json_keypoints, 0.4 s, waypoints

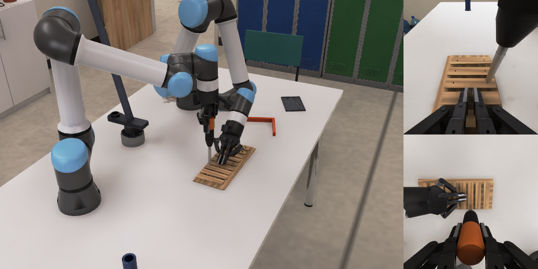R 391 -48 205, 2 0 -100, -2 -100 0, 33. L 428 -7 40, -2 -76 -64, -100 2 0, 8. Camera 1014 -1300 1013, -40 76 -52, 89 45 -2
{"right": {"points": [388.2, -48.3, 325.3, 391.6, -21.9, 205.3, 390.5, -74.5, 205.3]}, "left": {"points": [430.0, 84.9, 117.6, 414.1, -6.5, 40.2, 442.1, -7.1, 40.2]}}

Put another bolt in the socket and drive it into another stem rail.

{"right": {"points": [387.9, -48.8, 323.8, 391.1, -31.4, 203.8, 390.4, -66.1, 203.8]}, "left": {"points": [429.8, 83.3, 112.6, 413.3, -7.6, 34.6, 442.2, -8.1, 34.5]}}
